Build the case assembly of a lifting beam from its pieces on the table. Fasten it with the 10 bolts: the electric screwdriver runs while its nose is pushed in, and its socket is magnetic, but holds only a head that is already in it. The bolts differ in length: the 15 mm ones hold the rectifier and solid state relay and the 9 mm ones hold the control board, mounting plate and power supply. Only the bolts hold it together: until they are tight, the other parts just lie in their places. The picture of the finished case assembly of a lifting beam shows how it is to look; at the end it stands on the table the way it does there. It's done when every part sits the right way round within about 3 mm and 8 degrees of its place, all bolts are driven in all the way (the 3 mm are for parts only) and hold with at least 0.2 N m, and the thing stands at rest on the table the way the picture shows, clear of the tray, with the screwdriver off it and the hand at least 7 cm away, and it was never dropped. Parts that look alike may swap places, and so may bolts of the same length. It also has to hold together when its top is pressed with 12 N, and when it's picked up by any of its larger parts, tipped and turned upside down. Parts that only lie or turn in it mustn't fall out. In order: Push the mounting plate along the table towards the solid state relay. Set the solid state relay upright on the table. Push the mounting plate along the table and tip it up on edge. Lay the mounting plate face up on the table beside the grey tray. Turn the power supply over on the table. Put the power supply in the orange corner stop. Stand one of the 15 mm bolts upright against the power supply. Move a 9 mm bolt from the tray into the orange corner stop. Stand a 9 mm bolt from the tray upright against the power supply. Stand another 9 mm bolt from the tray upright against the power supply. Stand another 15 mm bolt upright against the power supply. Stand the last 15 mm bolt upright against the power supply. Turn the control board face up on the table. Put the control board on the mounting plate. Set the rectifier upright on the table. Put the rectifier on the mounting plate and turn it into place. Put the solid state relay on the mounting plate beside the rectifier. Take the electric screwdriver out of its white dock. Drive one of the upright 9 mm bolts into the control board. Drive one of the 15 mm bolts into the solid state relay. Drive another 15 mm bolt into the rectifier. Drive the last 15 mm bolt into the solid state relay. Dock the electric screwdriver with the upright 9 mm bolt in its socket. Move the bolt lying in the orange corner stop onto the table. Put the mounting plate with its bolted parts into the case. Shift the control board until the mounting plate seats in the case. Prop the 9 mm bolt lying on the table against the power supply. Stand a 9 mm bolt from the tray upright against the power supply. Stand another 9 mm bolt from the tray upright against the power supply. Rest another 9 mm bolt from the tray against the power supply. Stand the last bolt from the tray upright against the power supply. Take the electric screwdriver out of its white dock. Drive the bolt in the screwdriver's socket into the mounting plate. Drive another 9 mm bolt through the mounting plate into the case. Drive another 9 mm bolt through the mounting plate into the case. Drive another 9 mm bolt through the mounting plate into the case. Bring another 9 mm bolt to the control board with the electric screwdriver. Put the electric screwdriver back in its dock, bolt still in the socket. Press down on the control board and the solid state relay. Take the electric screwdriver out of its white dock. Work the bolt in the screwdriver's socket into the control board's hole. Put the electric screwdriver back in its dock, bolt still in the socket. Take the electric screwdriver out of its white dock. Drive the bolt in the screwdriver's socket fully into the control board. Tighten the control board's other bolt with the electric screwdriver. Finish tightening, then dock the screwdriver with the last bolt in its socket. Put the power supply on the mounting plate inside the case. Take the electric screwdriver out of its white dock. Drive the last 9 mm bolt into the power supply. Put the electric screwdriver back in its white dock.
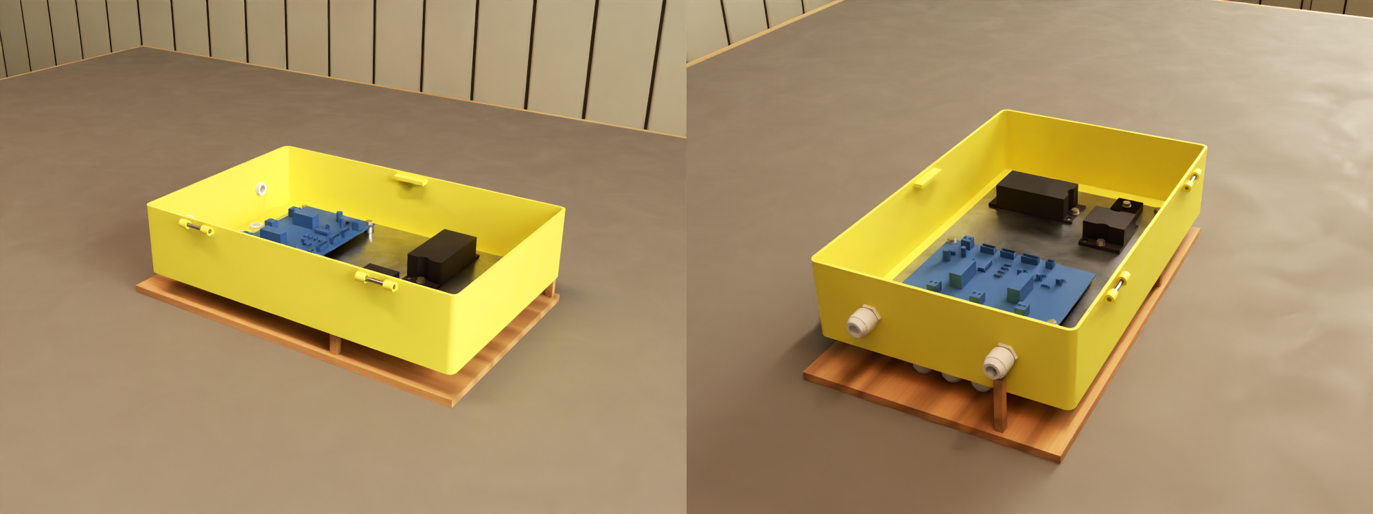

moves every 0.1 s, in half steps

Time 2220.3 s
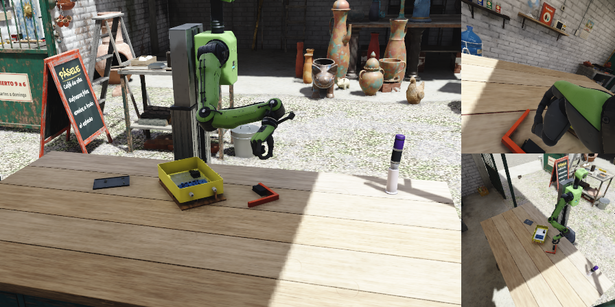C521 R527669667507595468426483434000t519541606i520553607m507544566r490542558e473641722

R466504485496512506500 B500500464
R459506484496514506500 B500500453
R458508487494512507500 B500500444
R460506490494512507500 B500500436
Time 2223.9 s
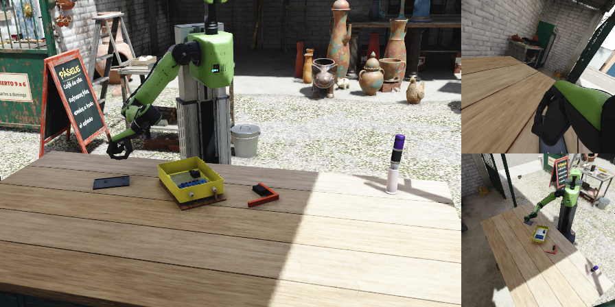C521 R386670680484596477401484502000t519541606i520553607m507544566r490542558e389642758

R529524495519474498500
R532528498519470498500
R535534499517470499500
R537542503516468497500
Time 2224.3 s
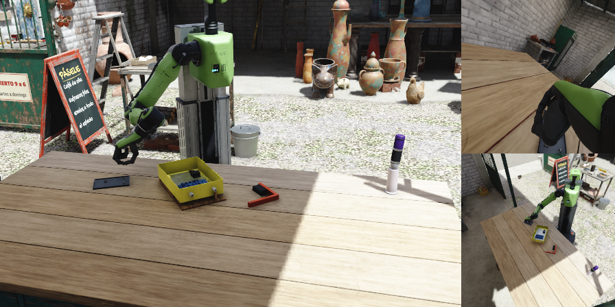C521 R392676680489599487403487480000t519541606i520553607m507544566r490542558e392645759

R535552503516470497500
R534560506515470495500
R529568506514474496500
R525570506510478493500
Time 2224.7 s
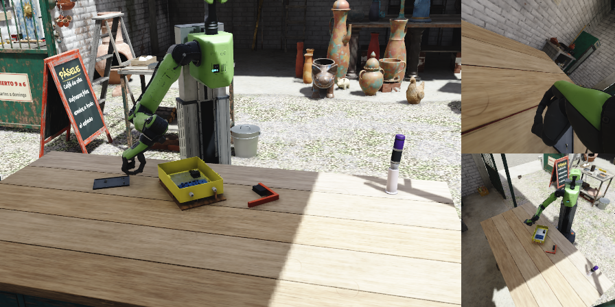C521 R399688682493600497409493459000t519541606i520553607m507544566r490542558e395650762

R519562502506484493500
R512554501504490494500i500498499
R507542501502494495500
R504532500
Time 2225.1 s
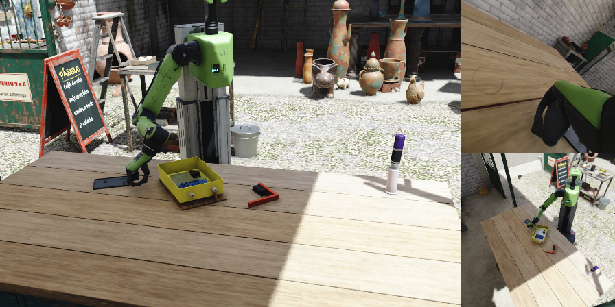C521 R402699683497600500413497451000t519541606i520553607m507544566r490542558e398654765

R502522499501498497500
R500518500
hold
hold
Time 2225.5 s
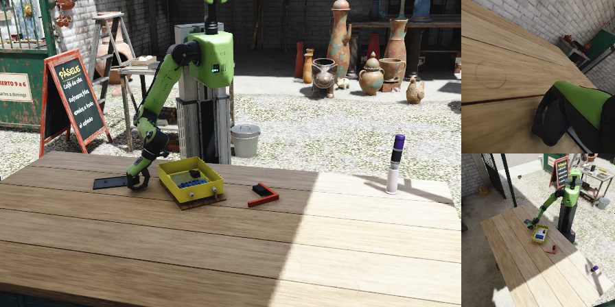C521 R402704683499600501413499450000t519541606i519553607m507544566r490542558e399655766

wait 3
R502500499
R502504499
R500506500499500498500
R500508500
